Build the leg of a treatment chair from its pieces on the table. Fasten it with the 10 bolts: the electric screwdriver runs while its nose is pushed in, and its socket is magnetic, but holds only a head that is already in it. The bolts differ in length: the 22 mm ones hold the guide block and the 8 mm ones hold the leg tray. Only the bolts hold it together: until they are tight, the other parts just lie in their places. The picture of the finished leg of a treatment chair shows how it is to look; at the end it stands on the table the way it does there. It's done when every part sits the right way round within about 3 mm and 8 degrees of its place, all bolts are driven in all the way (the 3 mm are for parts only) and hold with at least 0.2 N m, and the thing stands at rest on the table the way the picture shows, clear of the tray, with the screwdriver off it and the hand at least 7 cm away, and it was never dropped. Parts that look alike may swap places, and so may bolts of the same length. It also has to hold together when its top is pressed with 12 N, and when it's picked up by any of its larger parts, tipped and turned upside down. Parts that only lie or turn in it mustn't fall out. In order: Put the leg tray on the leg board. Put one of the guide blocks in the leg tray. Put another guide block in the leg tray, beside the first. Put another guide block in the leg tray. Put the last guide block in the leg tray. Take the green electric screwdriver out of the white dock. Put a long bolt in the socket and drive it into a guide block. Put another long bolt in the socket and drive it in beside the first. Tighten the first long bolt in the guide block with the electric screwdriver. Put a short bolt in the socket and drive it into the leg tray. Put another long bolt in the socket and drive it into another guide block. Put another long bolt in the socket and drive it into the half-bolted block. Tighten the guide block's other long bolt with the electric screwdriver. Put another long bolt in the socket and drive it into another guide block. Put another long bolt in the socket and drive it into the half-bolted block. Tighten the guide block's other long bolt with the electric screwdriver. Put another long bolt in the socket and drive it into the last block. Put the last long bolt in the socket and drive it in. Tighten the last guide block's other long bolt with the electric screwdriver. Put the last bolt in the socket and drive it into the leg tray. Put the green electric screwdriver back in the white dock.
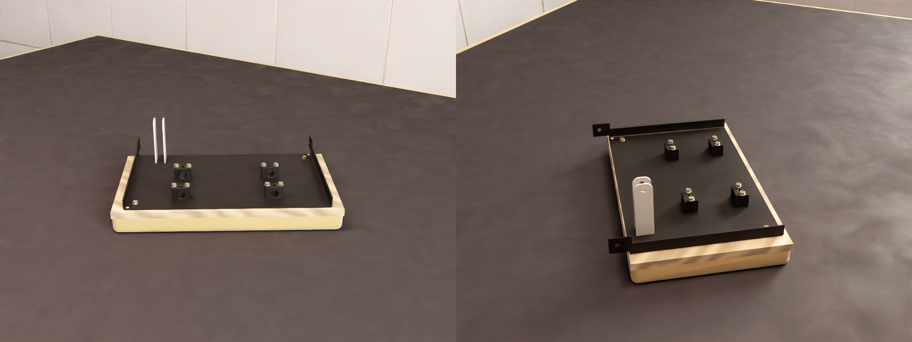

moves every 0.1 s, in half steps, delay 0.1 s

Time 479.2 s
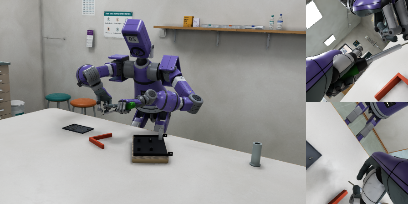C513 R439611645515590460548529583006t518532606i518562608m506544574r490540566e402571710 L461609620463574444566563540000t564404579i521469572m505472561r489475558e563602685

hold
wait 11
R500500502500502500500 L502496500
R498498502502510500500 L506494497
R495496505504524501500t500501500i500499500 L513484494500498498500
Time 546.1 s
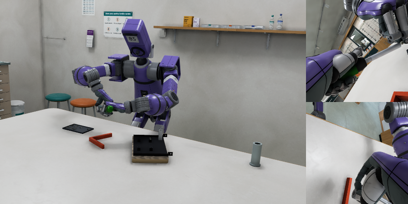C513 R438614643487591461594524523000t518541606i519554608m507544568r490542561e391573717 L439609609435574480576564488000t565404579i521469571m505472560r489475556e526597675

R500502498t500505497i501495497
R501504496t501509495i502491495m500500499r500500499
R503502493t501511493i502489493m500500497r500501497
R503496491
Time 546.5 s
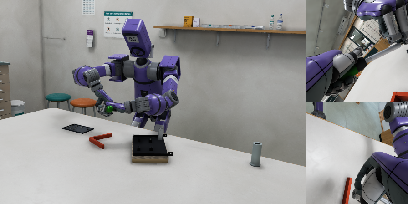C513 R438615642487591461594523523000t518541606i520553608m507544568r490542560e391574717 L439609609435574480576564488000t565404579i521469571m505472560r489475556e526597675

R502494489t502511493m500500497r500501497
R504494489m500501498
R504494487m500501498r500500498
R504494487
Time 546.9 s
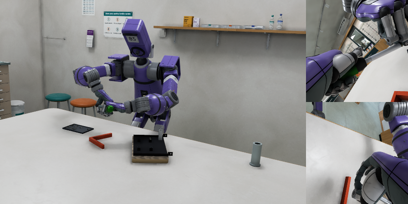C513 R438614640487591461594523523000t518541606i521553608m507545564r490543557e393573715 L440609609435574480576564488000t565405579i521469571m505472560r489475556e526596675

R504494487
R506494485e511488492
R506494487
hold
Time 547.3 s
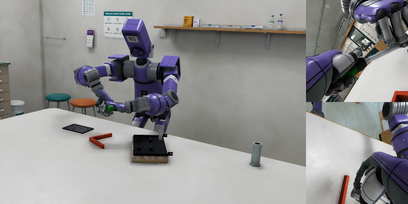C513 R439614638487591461594524523000t520541606i521553608m507545563r490543556e395572714 L440609608435574480576564488000t565405579i521470571m505472560r489475556e526596675

R503494495
R502494500
R501498504
R499502508
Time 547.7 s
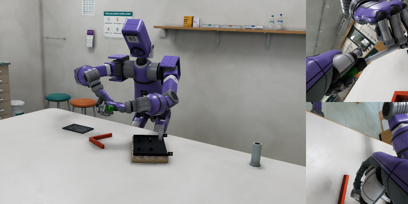C513 R439614639487591461594524523000t520541606i521553608m507545563r490543556e394572715 L440609609435574481576564487000t565405579i521470571m505472560r489475556e526596675

R499502506
hold
R502498500
hold
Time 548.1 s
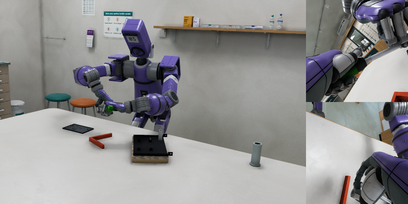C513 R438614640487591461594524523000t520541606i521553608m507545563r490543556e393572716 L440609609435574481576564487000t565405579i521470571m505472560r489475556e526596675

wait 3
Rt499512492
hold
R503496495
R505494493
R507494491
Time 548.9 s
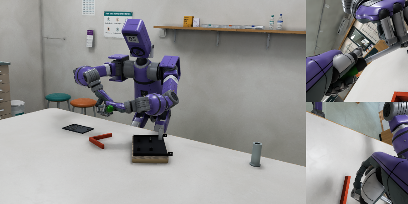C513 R438614640487591461594524523000t520541606i521553608m507545563r490543556e393572715 L440609609435574480576564488000t565405579i521470571m505472560r489475556e526596675

R506492489
R506492487
R506490487
R506492489
